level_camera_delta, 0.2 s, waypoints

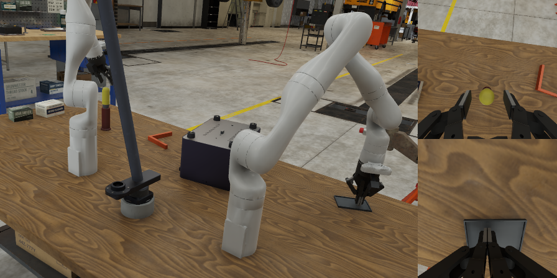R 578 591 1134, 2 100 8, -99 1 13, 0. L -434 388 1689, 22 87 45, 90 0 -44, 57. Camera 627, 3 35 94, 100 -10 0

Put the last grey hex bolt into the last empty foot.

R499500498500500501505 L500499500
